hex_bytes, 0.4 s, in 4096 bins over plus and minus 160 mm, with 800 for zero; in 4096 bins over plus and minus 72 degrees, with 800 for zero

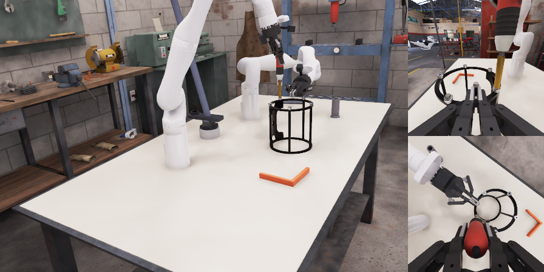R 302 221 1506, 28 96 2, 6 0 -100, 31. L 366 375 1521, -52 15 -84, -85 0 53, 4. Camera 588, -3 34 94, 100 8 0

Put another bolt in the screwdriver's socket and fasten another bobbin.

8007FF800800800800FC17F5800816800800800FFF
